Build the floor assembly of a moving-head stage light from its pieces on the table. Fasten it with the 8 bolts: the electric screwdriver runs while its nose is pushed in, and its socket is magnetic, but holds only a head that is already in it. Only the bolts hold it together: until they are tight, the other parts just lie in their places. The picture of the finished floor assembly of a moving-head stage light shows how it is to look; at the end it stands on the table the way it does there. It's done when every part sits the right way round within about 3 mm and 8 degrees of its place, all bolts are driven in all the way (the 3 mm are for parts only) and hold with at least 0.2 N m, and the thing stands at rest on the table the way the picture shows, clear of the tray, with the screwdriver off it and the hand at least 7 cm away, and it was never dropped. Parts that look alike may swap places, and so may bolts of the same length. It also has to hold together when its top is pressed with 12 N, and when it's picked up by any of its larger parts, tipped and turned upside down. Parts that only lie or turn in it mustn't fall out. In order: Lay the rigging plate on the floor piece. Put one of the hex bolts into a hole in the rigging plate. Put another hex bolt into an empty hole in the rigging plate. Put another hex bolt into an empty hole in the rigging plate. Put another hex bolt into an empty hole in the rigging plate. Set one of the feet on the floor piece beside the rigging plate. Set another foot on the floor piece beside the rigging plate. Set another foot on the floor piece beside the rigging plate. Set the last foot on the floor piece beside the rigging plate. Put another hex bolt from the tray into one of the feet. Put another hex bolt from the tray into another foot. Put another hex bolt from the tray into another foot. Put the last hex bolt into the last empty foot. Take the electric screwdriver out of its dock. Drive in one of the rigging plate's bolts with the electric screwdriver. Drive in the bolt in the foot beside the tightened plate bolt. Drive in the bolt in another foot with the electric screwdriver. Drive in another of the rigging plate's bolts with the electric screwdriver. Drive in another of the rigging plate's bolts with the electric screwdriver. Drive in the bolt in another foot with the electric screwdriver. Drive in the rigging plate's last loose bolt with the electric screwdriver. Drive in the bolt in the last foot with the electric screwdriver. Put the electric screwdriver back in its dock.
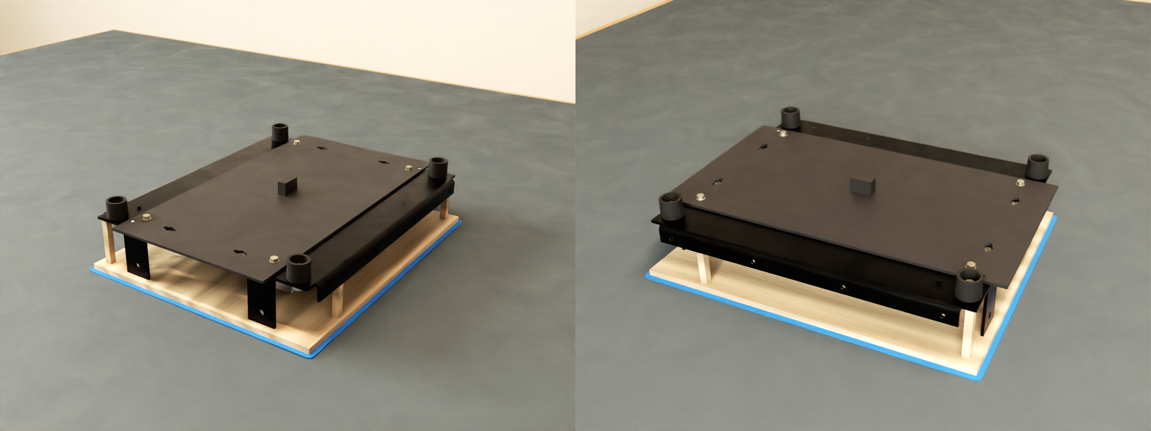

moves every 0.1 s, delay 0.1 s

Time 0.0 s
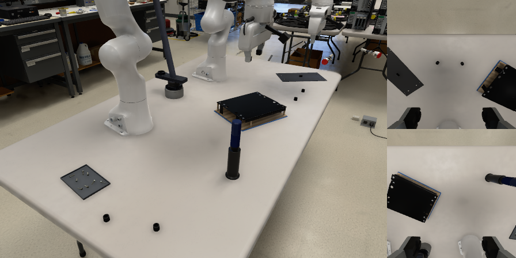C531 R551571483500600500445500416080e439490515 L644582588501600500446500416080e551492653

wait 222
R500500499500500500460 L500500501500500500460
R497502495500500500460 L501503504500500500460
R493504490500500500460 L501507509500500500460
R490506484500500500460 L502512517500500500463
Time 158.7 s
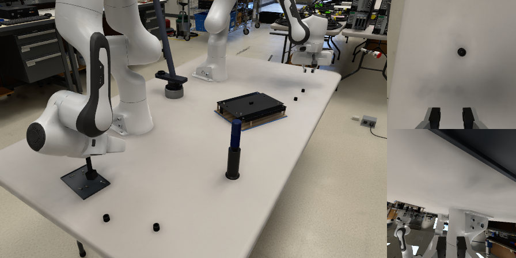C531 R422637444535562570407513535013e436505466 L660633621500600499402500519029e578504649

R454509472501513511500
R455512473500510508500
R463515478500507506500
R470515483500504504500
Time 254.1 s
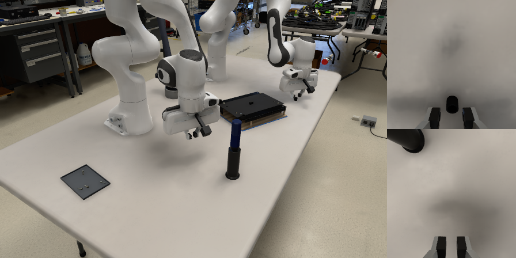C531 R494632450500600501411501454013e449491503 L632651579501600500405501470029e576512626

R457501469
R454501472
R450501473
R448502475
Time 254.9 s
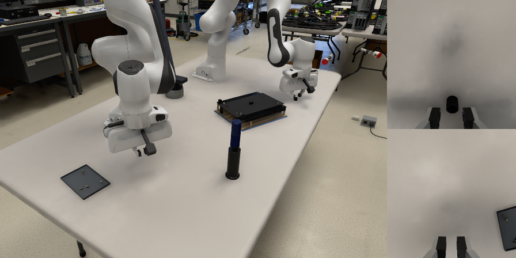C531 R453634429500600501411501454013e441492496 L632651579501600500405501470029e576512626

R447502489
R447502491
R447501493
R447501494
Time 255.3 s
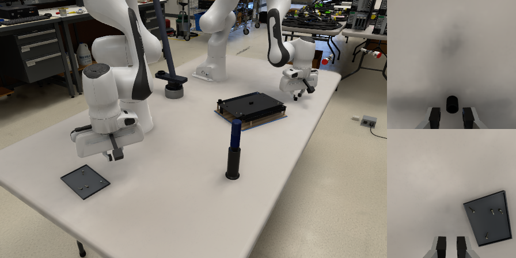C531 R431634426500600500411500454013e436492493 L632651579501600500405501470029e576512626

R451501495
R458502497
R467502498
R475501499
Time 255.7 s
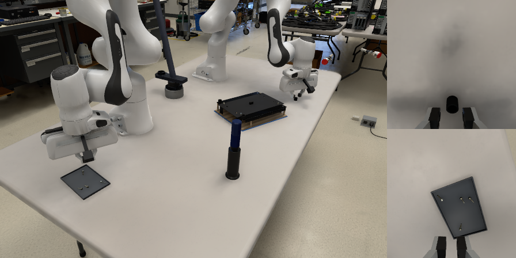C531 R413635424500600500411500454013e432493490 L632651579501600500405501470029e576512626

R486500499
hold
hold
hold
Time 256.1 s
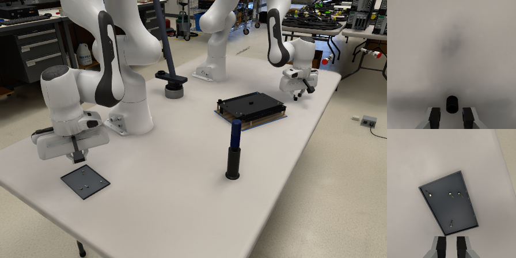C531 R410635424500600500411500455013e432494490 L632651579501600500405501470029e576512626

hold
R500500500
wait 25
L500502500
L500505499
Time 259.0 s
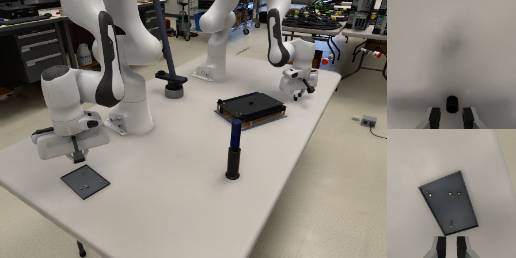C531 R410635424499600500411500455013e432494490 L633651579501600500405501470029e577512626

L499507499
L499506499
L500504500
L500503500
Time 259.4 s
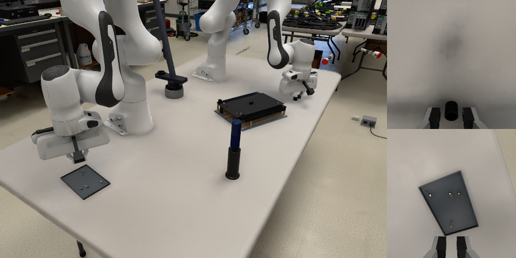C531 R410635424499600500411500455013e432494490 L632654579500600500405500470029e578514625

hold
hold
L500500500500500500483
hold
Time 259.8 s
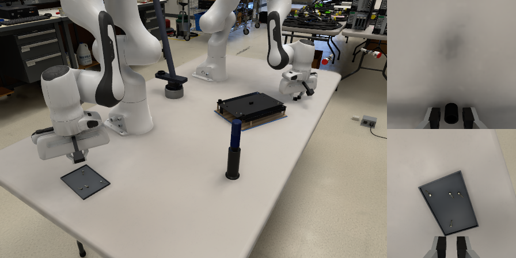C531 R410635424499600500411500455013e432494490 L632654579501600500405501470029e578514625

hold
hold
hold
L500500500500500500493
L500500500500500500504
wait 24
L500497500
L499491500
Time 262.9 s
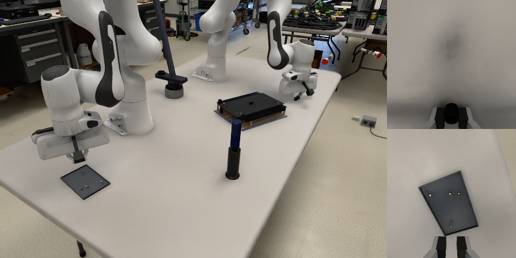C531 R410635424499600500411500455013e432494490 L632654579500600500405500470017e578514625

L498482497
L495474492500501500500
L489470484
L482472474500502501500
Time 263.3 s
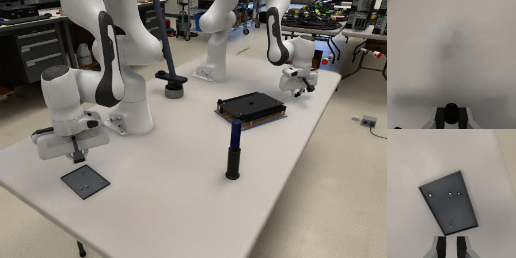C531 R410635424500600500411500455013e432494490 L631646577501600500404501471017e572508628

L477478466500503501500
L473483459500503500500
L471488456500502500500
L469492454500503500500
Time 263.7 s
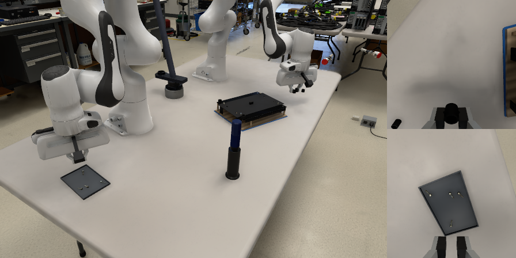C531 R410635424499600500411500455013e432494490 L620637562500600500403500474017e566506626

L469495455500503500500
L469498456500503500500
L473502462500502500500
L478508471
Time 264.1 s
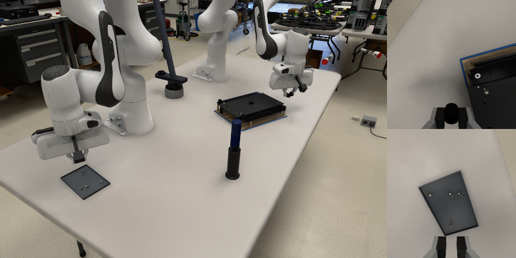C531 R410635424499600500411500455013e432494490 L608635543500600500403500478017e563509619

L486511482499501500500
L494511491
L499509497
L500508500500500500500
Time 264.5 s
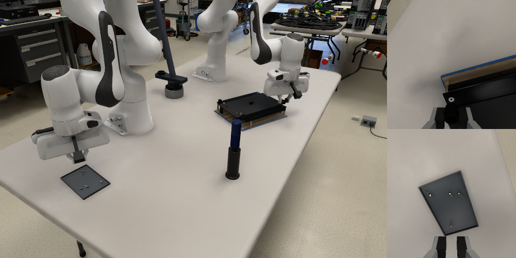C531 R410635424499600500411500455013e432494490 L603640536500600500402500479017e563512615

L500505501
hold
hold
hold
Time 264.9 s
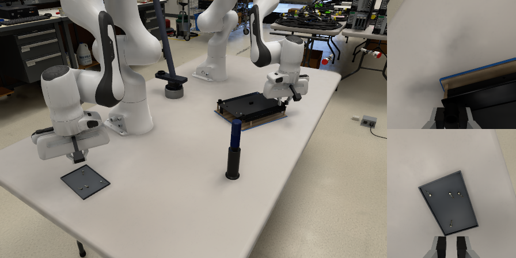C531 R410635424499600500411500455013e432494490 L602641537500600500402500479017e563513615

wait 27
L501501500
hold
L501502501
hold
L500502500
L501501500
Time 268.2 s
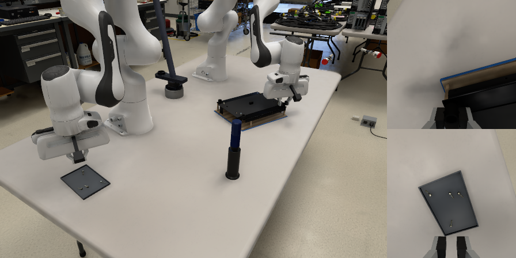C531 R410635424499600500411500455013e432494490 L603642537500600500402500479017e564513614

hold
hold
hold
L500501500
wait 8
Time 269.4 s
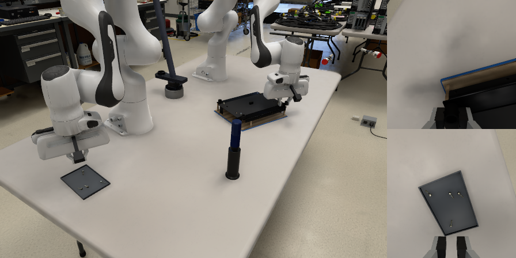C531 R410635424499600500411500455013e432494490 L603642537500600500402500479017e564513614

hold
hold
hold
hold
hold
hold
hold
hold
hold
hold
L500500500
hold
hold
L499500500
hold
L499501499
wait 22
L499501500500500500515
L499501500500500500509
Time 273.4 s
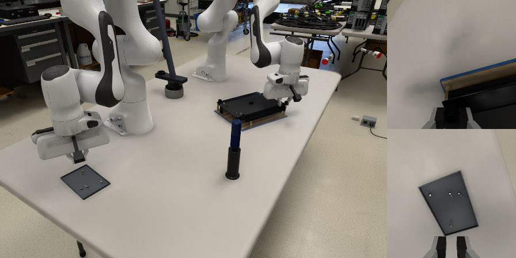C531 R410635424499600500411500455013e432494490 L603642537500600500402500479017e564513614

hold
hold
L500499500
hold
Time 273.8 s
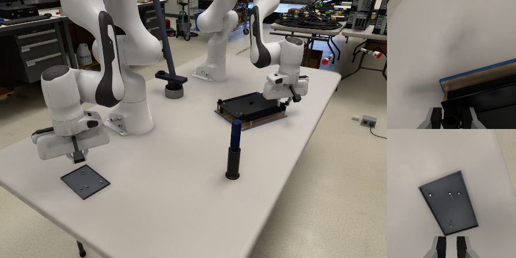C531 R410635424499600500411500455013e432494490 L602642537500600500402500479026e564514614

hold
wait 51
L500497500
L500492500
L502486502
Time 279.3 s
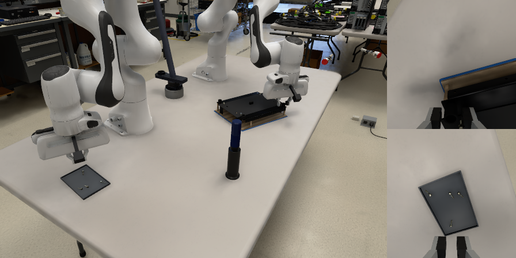C531 R410635424499600500411500455013e432494490 L603641537500600500402500479026e563513615

L505482507
L512483516500499500504
L520489528
L527496538
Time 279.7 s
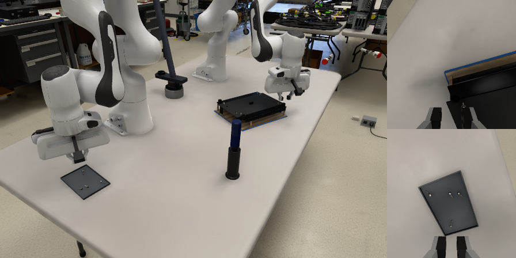C531 R410635424500600500411500455013e432494490 L606635541501600500402501478026e563508621

L530501542500499500500
L532504544500498500500
L532506545
L532505545500498500500
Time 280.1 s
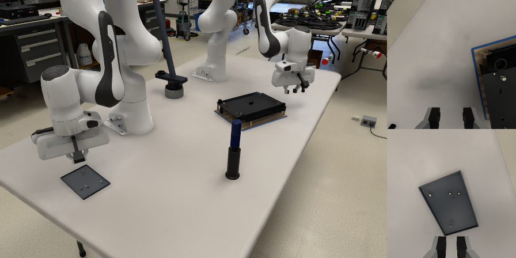C531 R410635424500600500411500455013e432494490 L619635559501600500403501477030e566506627

L531504545500498500500
L531504546500497500500e507498511
L531504546
L532505545501498500500
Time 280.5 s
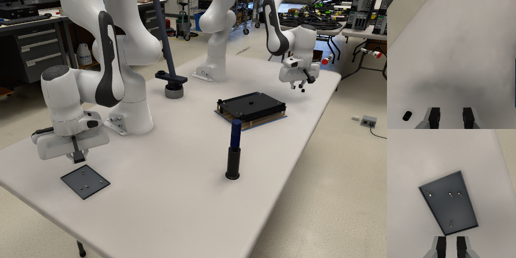C531 R410635424500600500411500455013e432494490 L632637578501600499403500474030e570505633

L533507545501498500500
L531511543500498500500
L529516542500498500500
L523520535
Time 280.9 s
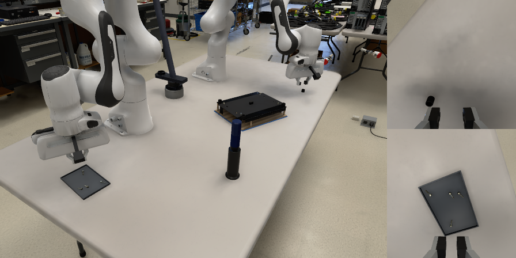C531 R410635424499600500411500455013e432494490 L645641597500600500404500472030e577507637

L515522524500499500500
L508520513
L503517506
L501511502
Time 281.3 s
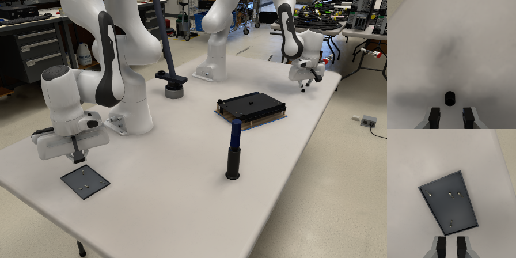C531 R410635424499600500411500455013e432494490 L651649606500600500404500471030e584512637

hold
hold
hold
hold
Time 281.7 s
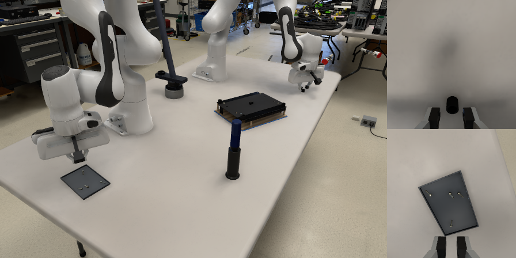C531 R410635424499600500411500455013e432494490 L651651606500600500404500471030e584512636

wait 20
L499503500
L499506500
L499507500
L500505500
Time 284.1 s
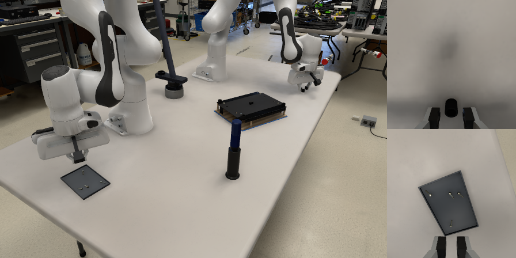C531 R410635424499600500411500455013e432494490 L651653606500600500404500471030e585513636

L500504500
hold
L500501500
L500500500500500500483
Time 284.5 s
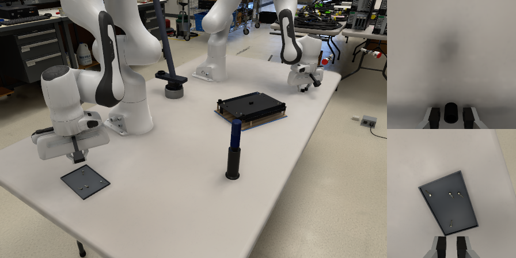C531 R410635424499600500411500455013e432494490 L651654606500600500404500471030e586514636

hold
hold
hold
L500500499500500500493
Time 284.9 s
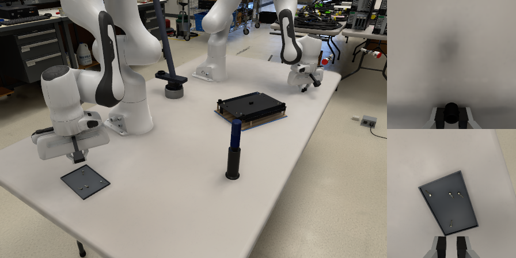C531 R410635424499600500411500455013e432494490 L651654606500600500404500471017e586514636

hold
L500500500
L500500501500500500504
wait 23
L500495500
L499489499
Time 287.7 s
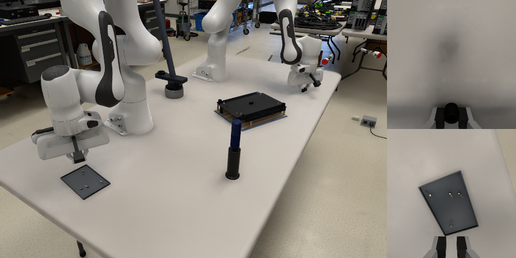C531 R410635424499600500411500455013e432494490 L651654606500600500404500471017e585514636

L495479497
L487472495
L476470489500501500500
L464474484
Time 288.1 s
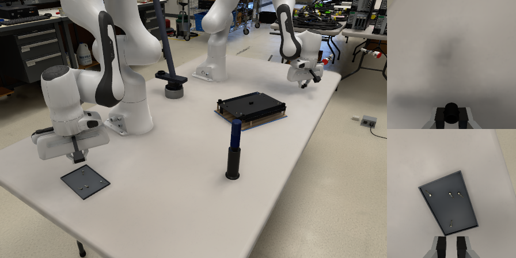C531 R410635424500600500411500455013e432494490 L647645604501600499404501471017e577506638

L455482480501502501500
L451488479501502501500
L449493478500503501500
L449495477
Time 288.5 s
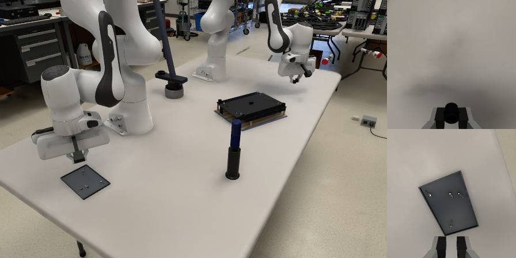C531 R410635424500600500411500455013e432493490 L628638596500600500404500473017e565500640

L450496478500502500500
L450497479500502500500
L450498479500502501500
L449498478500503501500
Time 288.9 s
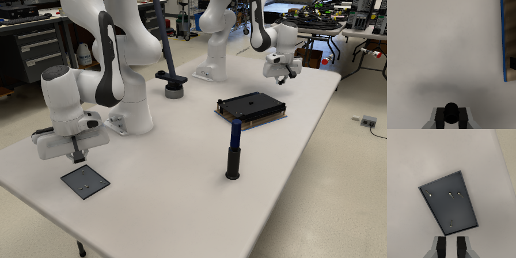C531 R410635424500600500411500455013e432494490 L607636587501600499403501475017e557497640

L450498478
L452500480500502501500
L462504483
L473508488
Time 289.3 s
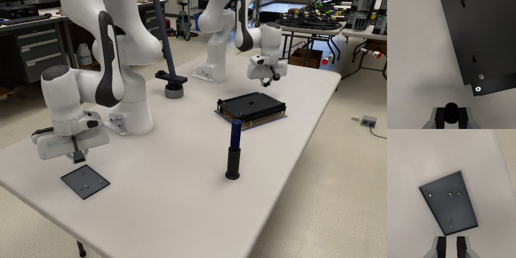C531 R410635424499600500411500455013e432494490 L587636578500600500402500478017e551495639

L485511493
L494511496500501500500
L499509499
L500507500
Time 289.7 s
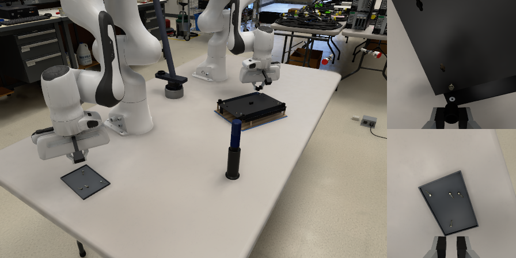C531 R410635424499600500411500455013e432494490 L581640576500600500402500479017e552497635

L500504500
hold
hold
L500500500
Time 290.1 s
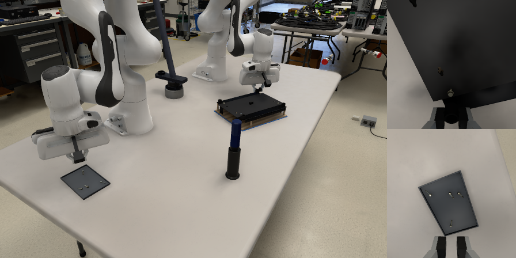C531 R410635424499600500411500455013e432494490 L581641576500600500402500479017e553498634

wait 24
L500500499
L500501499
hold
L500502500
hold
L500502500
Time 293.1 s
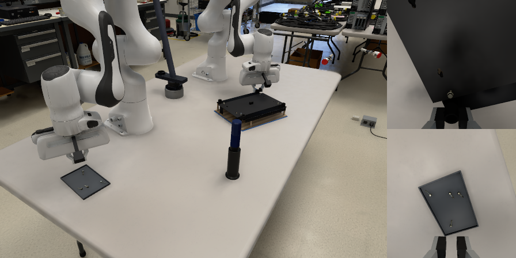C531 R410635424499600500411500455013e432494490 L581642575500600500402500479017e553498633

hold
hold
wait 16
L500500500500500500514
L500500500500500500508
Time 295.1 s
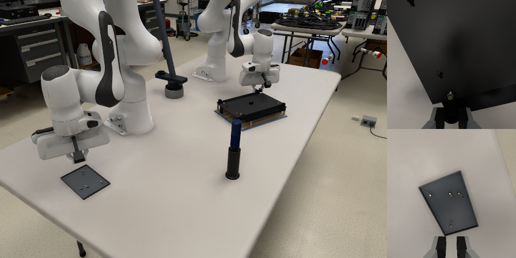C531 R410635424499600500411500455013e432494490 L581642575500600500402500479017e553498633

hold
hold
L499500500
hold
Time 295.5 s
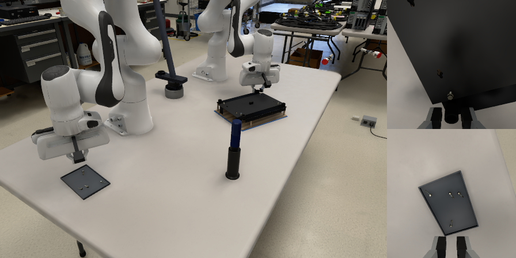C531 R410635424499600500411500455013e432494490 L581642575500600500402500479025e553498633

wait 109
R501501499500499500500 L500499500
R503502495502498503500 L500494500
R505504492504495506500 L501487501
R506504490508491511500 L506479504500499500500
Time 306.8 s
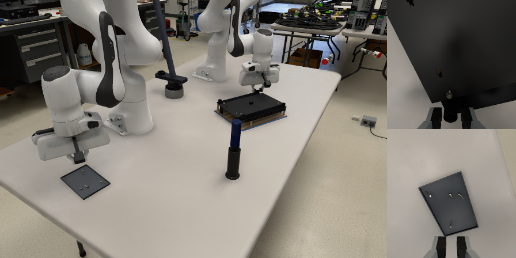C531 R411635423497600502412498453013e432494487 L581641575500600500402500479025e552497635

R506505490511488516500 L512476509500498500500
R505507491514487518500e508508478 L523477519500496500500
R504510492515486519500 L531481529501493500500
R503511493516486518500 L536487537501491500500
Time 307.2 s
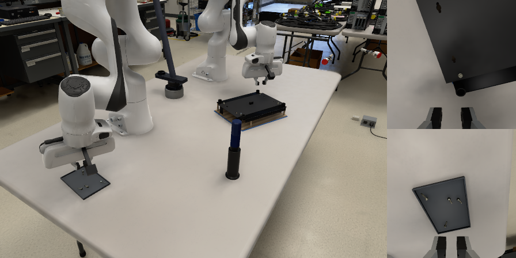C531 R413638419473595517423489438013e436498479 L588631581500600500403500475025e548493646

R503513494518487518500 L537492540500491500500
R502514496519488517500 L536496543500491500500
R502515498520488517500 L533497544500491500500
R500515500520489516500 L532497545500491500500
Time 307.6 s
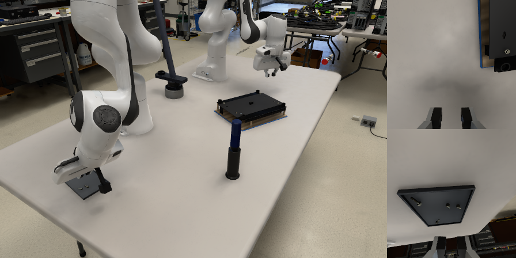C531 R413643417447578532439490421013e444506465 L603628598500600500407500463025e548492653

R501516500519491514500 L530497547501491499500
R500514501512494508500 L529498549501491499500
R501511501505497503500 L527498549500491500500
R499505501 L524498550500491500500
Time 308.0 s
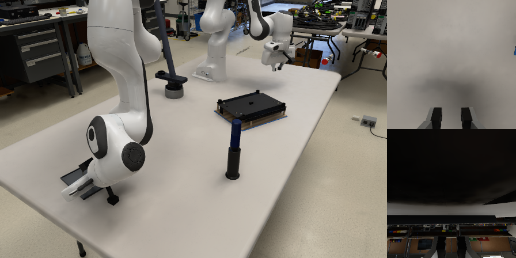C531 R413649417431561540449500414013e450515456 L616627618500600500413500451025e548491658

L521498551501491500500
R500500500 L517498549501492499500
L513498545500494499500
L509498535
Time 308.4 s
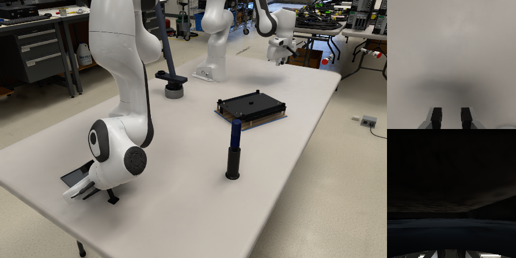C531 R413650417431560540449500414013e450515455 L624626639501600499419500441025e548491663

L506499525501498500500
L503499512
L501500504
hold
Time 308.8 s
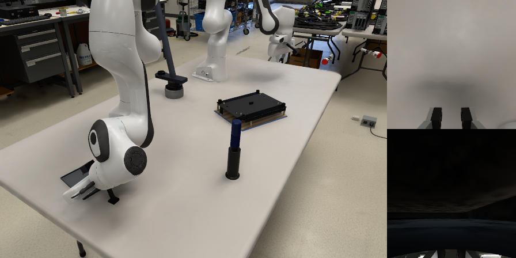C531 R413650417431560540449500414013e450515455 L626625648501600500421500439025e548491665

hold
hold
hold
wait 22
R500502500
